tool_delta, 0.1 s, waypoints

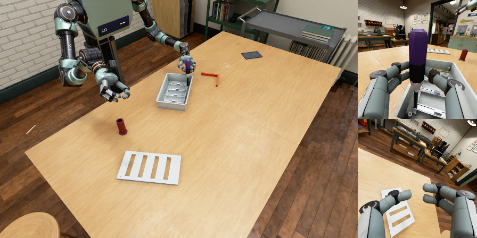R -221 513 599, 61 36 -71, -52 -49 -70, 20, tips 0 -19 129, 12 18 131, -12 18 131. L 51 740 1151, 7 10 -99, -100 1 -7, 24, tips 0 20 146, 12 -21 146, -12 -21 146. Base. Camera 877, -1 72 69, 100 1 0

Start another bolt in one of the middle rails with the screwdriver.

R500500500500500500499t500501500i500500500m500500500 L504500500497500500485t500477490i500518493m500517494 B500499500
